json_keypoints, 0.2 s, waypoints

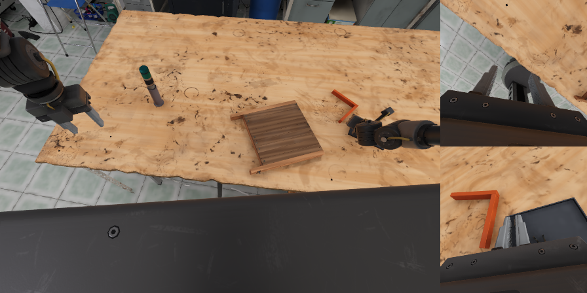R 528 -639 31, 61 -50 -62, -64 -77 0, 9. L 419 350 274, 0 0 -100, 26 -96 0, 60. Base. Camera 112 -4 723, 44 -3 -90, -6 -100 0
{"right": {"points": [455.5, -578.9, 105.5, 537.4, -627.4, 31.1, 519.1, -649.8, 31.0]}, "left": {"points": [419.1, 349.2, 394.3, 429.4, 311.1, 274.1, 408.3, 388.2, 274.5]}, "base": [0.0, 0.0, 0.000]}

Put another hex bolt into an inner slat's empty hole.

{"right": {"points": [457.3, -582.5, 103.3, 540.3, -629.4, 28.9, 521.9, -652.5, 28.8]}, "left": {"points": [419.1, 349.1, 394.3, 429.3, 311.0, 274.2, 408.2, 388.1, 274.5]}, "base": [0.0, -0.1, 0.000]}
